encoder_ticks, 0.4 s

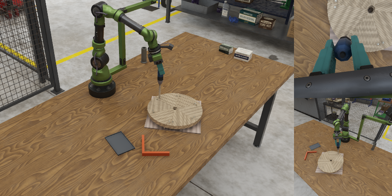R joints -21 0 -7 112 -5 63 125, 360 130 231, 20 23 -95, 72 -69 -1, 31. Camera 1272 -1065 1079, -53 63 -57, 76 65 2
1804,2047,1968,3318,1986,2768,3474,31

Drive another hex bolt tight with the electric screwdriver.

1804,2051,1968,3327,1992,2753,3475,0
